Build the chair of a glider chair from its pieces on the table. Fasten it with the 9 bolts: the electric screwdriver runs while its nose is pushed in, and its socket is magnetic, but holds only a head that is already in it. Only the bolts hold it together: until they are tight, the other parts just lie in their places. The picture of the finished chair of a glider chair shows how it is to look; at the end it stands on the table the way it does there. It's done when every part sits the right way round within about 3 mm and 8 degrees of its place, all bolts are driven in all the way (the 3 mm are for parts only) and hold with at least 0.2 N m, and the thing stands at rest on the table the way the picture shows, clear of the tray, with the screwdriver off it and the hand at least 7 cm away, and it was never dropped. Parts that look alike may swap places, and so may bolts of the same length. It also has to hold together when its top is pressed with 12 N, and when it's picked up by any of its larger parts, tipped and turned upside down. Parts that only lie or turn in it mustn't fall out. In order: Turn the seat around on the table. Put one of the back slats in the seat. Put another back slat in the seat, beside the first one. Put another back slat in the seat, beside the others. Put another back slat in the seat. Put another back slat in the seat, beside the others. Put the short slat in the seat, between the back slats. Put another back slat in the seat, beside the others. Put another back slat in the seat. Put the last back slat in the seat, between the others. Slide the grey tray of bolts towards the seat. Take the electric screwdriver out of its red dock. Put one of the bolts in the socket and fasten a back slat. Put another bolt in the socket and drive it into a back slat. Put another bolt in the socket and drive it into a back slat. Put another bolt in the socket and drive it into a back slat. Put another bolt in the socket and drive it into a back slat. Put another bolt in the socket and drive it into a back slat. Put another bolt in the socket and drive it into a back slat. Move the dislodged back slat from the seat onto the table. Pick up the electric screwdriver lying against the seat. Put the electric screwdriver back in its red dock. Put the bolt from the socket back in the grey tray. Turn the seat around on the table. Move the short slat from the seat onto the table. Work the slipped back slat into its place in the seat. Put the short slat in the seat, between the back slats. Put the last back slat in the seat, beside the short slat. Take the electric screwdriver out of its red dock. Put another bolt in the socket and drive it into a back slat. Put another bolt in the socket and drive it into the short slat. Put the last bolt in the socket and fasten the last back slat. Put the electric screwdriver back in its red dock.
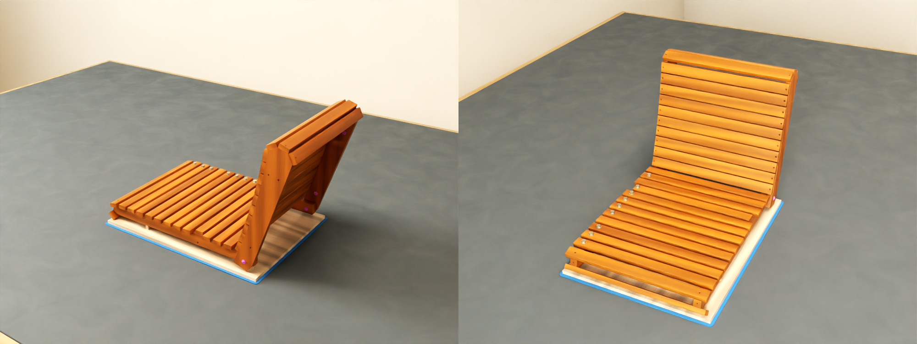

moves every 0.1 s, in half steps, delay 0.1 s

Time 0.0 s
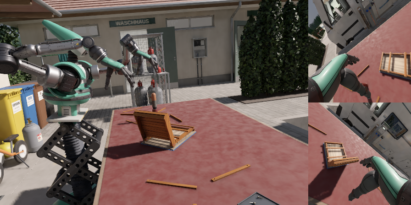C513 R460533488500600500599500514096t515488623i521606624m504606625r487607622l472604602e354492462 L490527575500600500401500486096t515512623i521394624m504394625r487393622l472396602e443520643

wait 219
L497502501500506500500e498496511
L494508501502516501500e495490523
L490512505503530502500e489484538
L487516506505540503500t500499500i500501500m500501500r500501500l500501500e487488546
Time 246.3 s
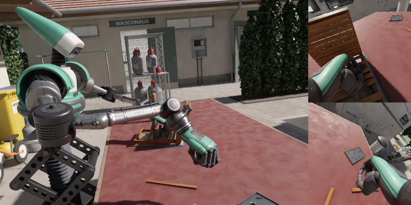C513 R535593399500600500584500446000t518540606i519550607m506544566r490542559l479541554e434539380 L502613517494592462401500517002t518466607i519442608m506456566r490458559l479459554e422562601

L504500498t500502500i500498500
Lt500501500i500498500m500500502r500500502l500500502
hold
L499498502
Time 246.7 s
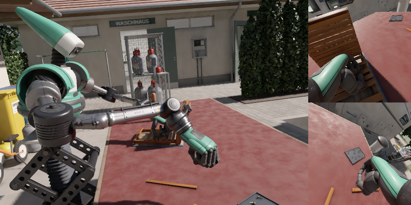C513 R535593399500600500584500446000t518540606i519550607m506544566r490542559l479541554e434539380 L502613517494592462401500517004t518467606i519440608m506456567r490458560l479460554e423562601

L496498502r500501501
L494498501t500499500m500500502r500501501l500501501
L493500500m500500504r500501503l500501502
Lt499499500m500500505r500501503l501501503
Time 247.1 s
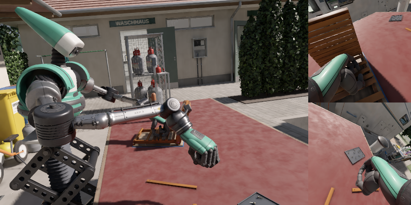C513 R535593399500600500584500446000t518540606i519550607m506544566r490542559l479541554e434539380 L502613517494592462401500517004t518467606i519440608m506456569r490459561l478460556e422562601

Lr500500502
Lm500500502r500500502l500500502
L503500499i500501500m500500501r500500502
Lt500496500i500505500
L503500499
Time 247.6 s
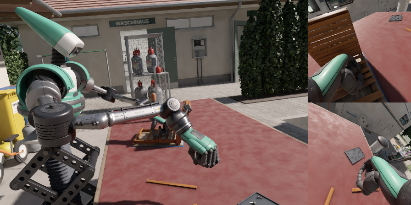C513 R535593399500600500584500446000t518540606i519550607m506544566r490542559l479541554e434539380 L501613517494592462401500517003t517466606i519440608m506456574r490460565l479461559e422562602

Li500505500
Lt500499499i500502498
Lt501498498i501504497m500500497r500500497l500500498
Li501503497
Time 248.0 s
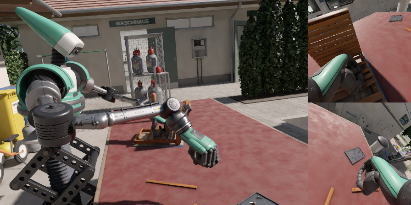C513 R534593399500600500584500446000t518540606i519550607m506544566r490542559l479541554e434539380 L502613517494592462401500517001t517465607i518442609m506456574r490460566l479461559e422562601

Lt500496498i501504498m500500497r500500497l501500497
Lm500500497r500500497
Lm500500497l501499498
Lm500500497r500499498l500500498
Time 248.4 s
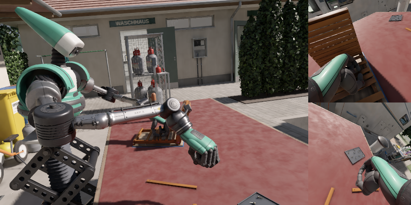C513 R535593399500600500584500446000t518540606i519550607m506544566r490542559l479541554e434539380 L502613517494592462401500517001t518466607i519442608m506456570r490460562l479461556e422562601

Lm500500497r500499498l500499498
hold
Lr499499499
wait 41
L497500501
hold
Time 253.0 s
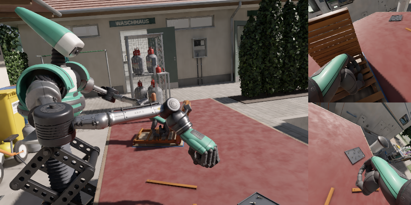C513 R535593399500600500584500446000t518540606i519550607m506544566r490542559l479541554e434539380 L502613517494592462401500517001t518466607i519442608m507456566r490459559l479459554e422562601

hold
Lt500498499i500502499
Lt500501500i500499500
hold
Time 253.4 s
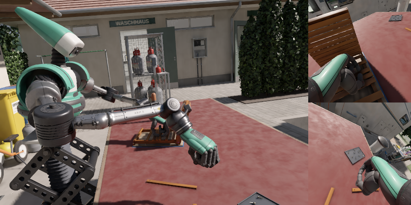C513 R535593399500600500584500446000t518540606i519550607m506544566r490542559l479541554e434539380 L501613517494592462401500517001t517466606i518442608m507456566r490459559l479459554e422562602

Lt500502500i500498500
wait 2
L501500498
L504500498t500501501
Lt500501501
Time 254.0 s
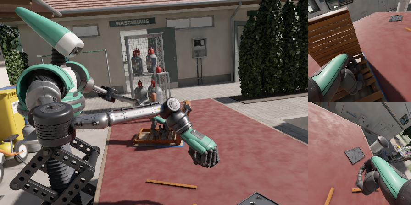C513 R535593399500600500584500446000t518540606i519550607m506544566r490542559l479541554e434539380 L502613517494592462401500517004t517467606i518440609m507456566r490459559l479459554e422562601

L503500499t500501501
L500500500
L497500501
L494500501t500501500
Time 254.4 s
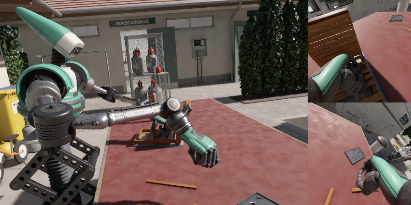C513 R534593399500600500584500446000t518540606i519550607m506544566r490542559l479541554e434539380 L502613516494592462401500517005t518468607i518440609m507456566r490459559l479459554e423562601

L494500501
L494500501
hold
L500500500
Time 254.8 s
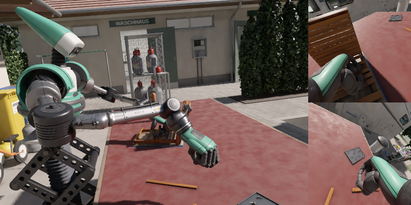C513 R535593399500600500584500446000t518540606i519550607m506544566r490542559l479541554e434539380 L501613517494592462401500517005t518468606i518440609m507456566r490458559l479459554e422562602

L503500499i500501499m500500503r500501503l500501502
L504500501t500495500i501506499m500500508r501502507l500502506
L503500499
Li500505500
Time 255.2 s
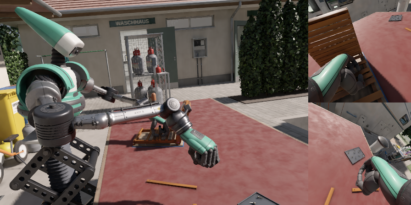C513 R534593399500600500584500446000t517541606i519550607m506544566r490542559l479541554e434539380 L501613517494592462401500517004t518468607i519442608m507457569r490460562l479461556e422562601

Lt500499499i500501499
Lt500497497i500503497m500500498r500499498l500499498
Lm500500497r500500497l500500497
Lt500496498i501504498m500500497
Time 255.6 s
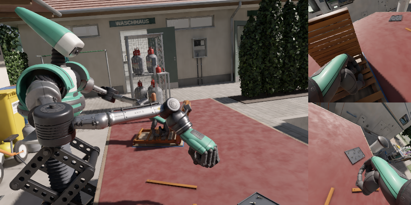C513 R535593399500600500584500446000t517541606i519550607m506544566r490542559l479541554e434539380 L502613517494592462401500517002t518467607i519443608m507456574r490460566l479461559e422562601

Lt500497499m500500497r500500497l500500497
Lm500500497r500500497
Lm500500497
Lm500500497r500499498l500499498
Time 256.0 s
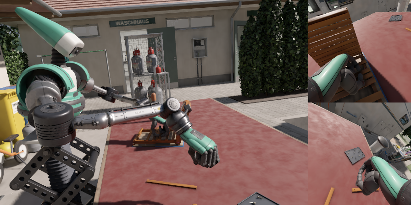C513 R535593399500600500584500446000t517541606i519550607m506544566r490542559l479541554e434539380 L502613517494592462401500517002t518466606i519443608m507456569r490460562l479461555e422562601

hold
hold
Lr499499499
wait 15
L498500499
hold
hold
Lt500498499i500503498
Lt500499500i500501500
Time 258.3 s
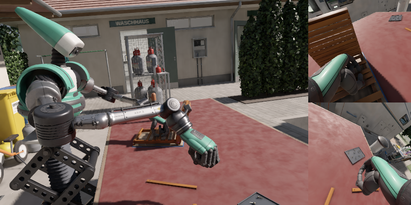C513 R535593399500600500584500446000t517541606i519550607m506544566r490542559l479541554e434539380 L501613516494592462401500517002t518466607i519443608m507456567r490458559l479460553e422562601

Lt500501500i500499500
Lt500502500i500498500
hold
hold
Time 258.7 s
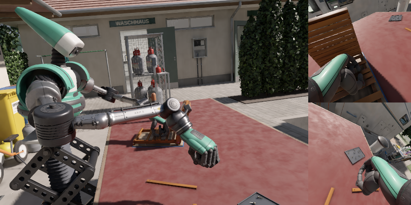C513 R535593399500600500584500446000t517541606i519550607m506544566r490542559l479541554e434539380 L501613516494592462401500517003t518467606i519442608m507456567r490458559l479460553e422562601

Lt500501500
L503500499
L504500498
Lt500501501
hold
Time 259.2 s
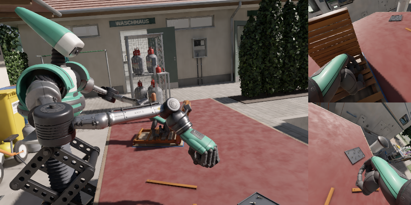C513 R535593399500600500584500446000t517541606i519550607m506544566r490542559l479541554e434539380 L502613516494592462401500517005t518468606i519441608m507456567r490458559l479460553e422562601

L497498501
L494500501
L494500501
L494500501
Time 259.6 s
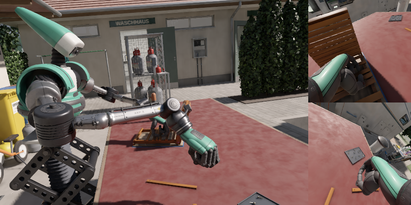C513 R535593399500600500584500446000t517541606i519550607m506544566r490542559l479541554e434539380 L501613516494592462401500517005t518469607i519441608m507456567r489458559l479460553e422562601

Li500499500
hold
L503500499
Lt500497500i500504500m500500508r501502507l500501506
L503500499t499495500i500505500
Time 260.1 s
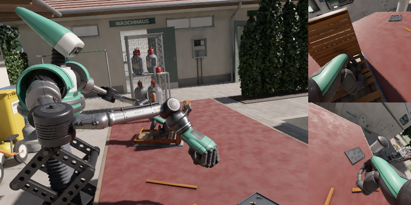C513 R535593399500600500584500446000t517541606i519550607m506544566r490542559l479541554e434539380 L501613516494592462401500517006t518469607i519440608m507456567r489458559l479460553e422562601

Li500506500
Lt499496500i500506500
hold
Lt500498500i500503499
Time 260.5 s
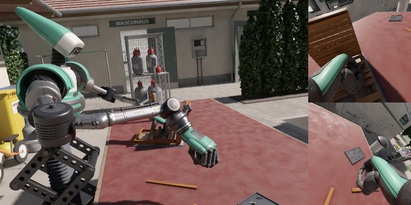C513 R534593399500600500584500446000t517541606i519550607m506544566r490542559l479541554e434539380 L501613516494592462401500517000t518464607i519446609m507456574r490460566l479461559e422562601

Lt500498500
Lt500497500
Lt500496500
Lt500495500
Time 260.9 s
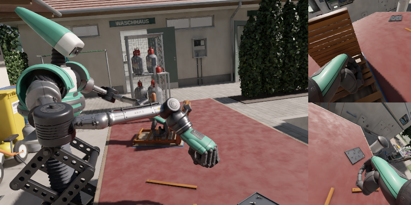C513 R535593399500600500584500446000t517541606i519550607m506544566r490542559l479541554e434539380 L501613516494592462401500517000t518462607i519449608m507456574r490460566l479461559e422562601

Lt500499499i500502499
Lt500498498i501504498m500500497r500499498l500500498
Lr500500497
Lm500500497l501500497
L500500500m500500497r500500497
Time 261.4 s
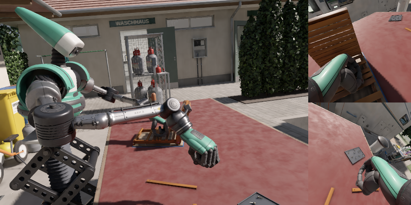C513 R535593399500600500584500446000t517541606i519550607m506544566r490542559l479541554e434539380 L501613516494592462401500517000t517460606i519449608m507456572r490460564l479461558e422562601

L500498500m500500497r500500497l500500498
L500494500m500500497l500500498
L500488500t500498499i500502499
L500480500t500502500i499496500m500500502r500500502l500500501
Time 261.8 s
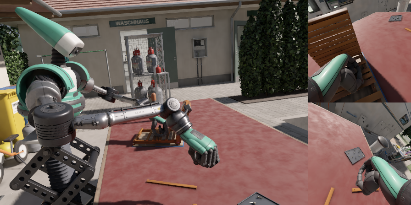C513 R535593399500600500584500446000t517541606i519550607m506544566r490542559l479541554e434539380 L501612516494592462401500517000t517460606i520449608m507456568r491460561l479461555e422562601

L500480500t500507500i498490500m499500505r499499504l500500504
Lt500509501i498488500m499500505r500500504
L500496500t500507501m500501503r500499503
Lt500503500m500500502r500500502l500500502
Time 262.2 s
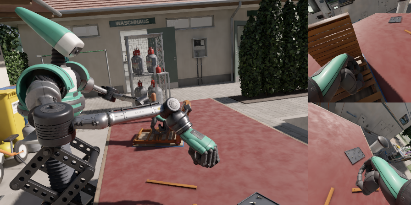C513 R535593399500600500584500446000t517541606i519550607m506544566r490542559l479541554e434539380 L501609516494592462401500517005t517467606i518439608m506456573r490460565l479461558e422561602

Li500499500l500500501
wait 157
R498504496503498499500 L499492502
R492510487506494499500 L498478506501502498500
R486516477509488497500 L497468519504506498500
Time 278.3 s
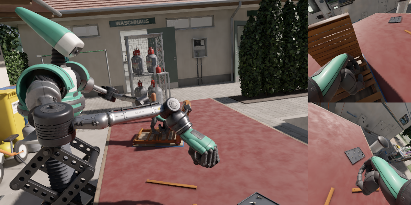C513 R535593399500600500585500447000t517541606i519550607m506544566r490542559l479541554e434539379 L501609516494592462401500517007t517469606i518437608m506456574r490460566l479461560e422561602

R480520468513484494500 L493466541509510497500
R476528463519480493500t500501499i500500499m500500501 L487470563515514495500
R472534455523478491500t500495500i499507500m500499504r500499503l500499502 L482472582519520493500e467452547
R471538450525474490500t500489501i498514501m500500506r500499506l500499505 L480474592520522492500
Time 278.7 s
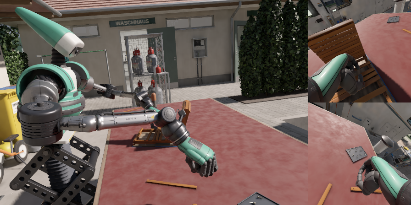C513 R531598394503600509590502456000t517541606i519550607m506545566r490542559l479541554e427536375 L500603524494595468403501523007t517469606i518437608m506456574r490460566l479461560e420556607

R469538449525474490500t500487502i498515501m500500506 L480476597520524492500
R471536450525474490500m500500505r500500504l500499504 L480478592520522494500
R474534452523478491500t500496500 L484478587519522493500
R480534458517482492500 L486480577518520495500
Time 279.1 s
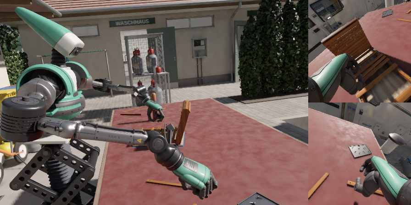C513 R525605385505596527596502473011t517529607i517565608m506544573r490541565l479539559e419532372 L496598543496598483408503538007t517469606i518437608m506456574r490460566l479461560e411547616

R485534471513486494500 L487482571515516495500
R491536485 L488484562515514495500
R495534492504496498500 L491486554512512496500
R497530498 L491490542509510497500
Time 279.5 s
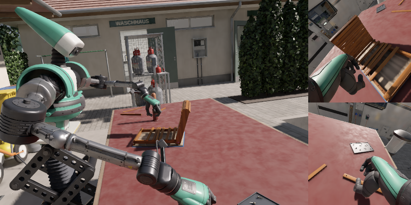C513 R522612379506593536598500483012t517528607i517566608m506544575r490541566l479539560e419534372 L494595558499600494413502549007t517469606i518437608m506456574r490460566l479461560e404541620

R498522499 L493492533506508499500
R499514502 L496494521506506499500
R499508502 L500496512503502499500
hold
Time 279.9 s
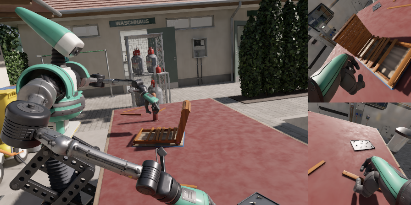C513 R522617379507593537599500483012t517528607i517566608m506544575r490541566l479539560e420536373 L492593565500600499416500554007t517469606i518437608m506456574r490460566l479461560e400538622

hold
hold
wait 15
R500504500
R499508497502498501500
